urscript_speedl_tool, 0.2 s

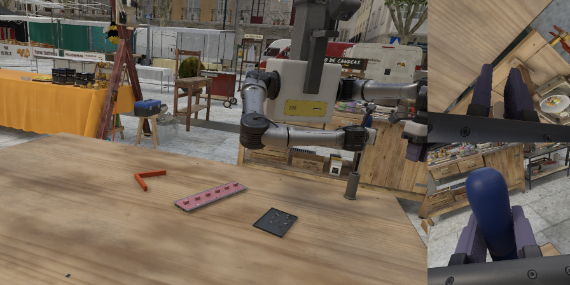R 591 228 1100, 62 -1 79, 79 0 -62, 32. L 635 244 863, 0 100 0, 98 0 21, 18. Base. Camera 501, 2 28 96, 100 -9 0

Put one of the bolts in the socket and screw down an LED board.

speedl(in_tool([0.087, 0.006, 0.000, 0.00, 0.00, 0.00]), a=5) # right
rq_move(255) # right
speedl(in_tool([0.000, 0.000, 0.000, 0.00, 0.00, 0.00]), a=5) # left
rq_move(207) # left
set_base([0.000, 0.000, 0.00])
